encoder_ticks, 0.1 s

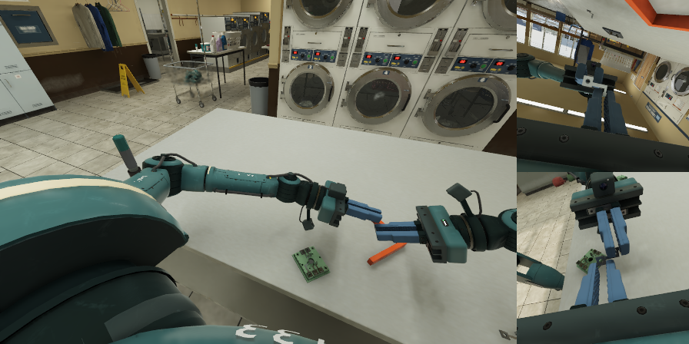R joints 72 29 -83 74 141 -65 100, 476 7 128, -32 85 -43, 95 31 -8, 12. L joints 54 49 -75 101 -14 22 82, 494 35 150, 31 -95 -7, 95 31 -9, 6. Torso joints 324. Base. Head 39 38. Camera 96 55 505, 61 50 -61, 64 -77 0
2870,2383,1099,2894,3647,1304,3182,12,2667,2606,1189,3197,1887,2294,2982,6,324,0,0,2048,2497,2479

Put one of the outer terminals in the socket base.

2870,2383,1099,2894,3647,1305,3182,9,2667,2606,1189,3197,1887,2294,2982,20,324,0,0,2048,2496,2479
